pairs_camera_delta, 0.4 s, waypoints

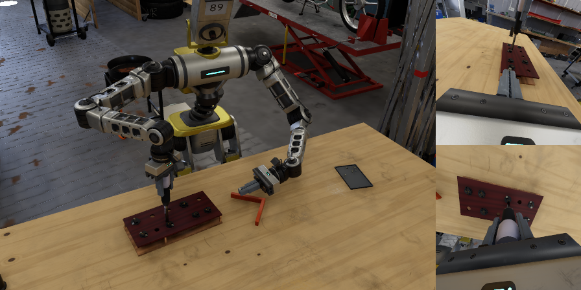R -167 139 1310, 0 84 55, -57 45 -69, 34. L 86 162 1447, -89 39 -24, -42 -50 75, 2. Base. Camera 1794, 0 -84 -55

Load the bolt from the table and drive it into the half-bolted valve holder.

R: position x=-1 y=+3 z=+4 rotation rx=-0.2 ry=+0.1 rz=-0.1 grip=-34 | L: position x=-1 y=-2 z=+0 rotation rx=-0.1 ry=+0.0 rz=-0.1 grip=-1 | base forward=+0 left=+0 turn_left=+0.0
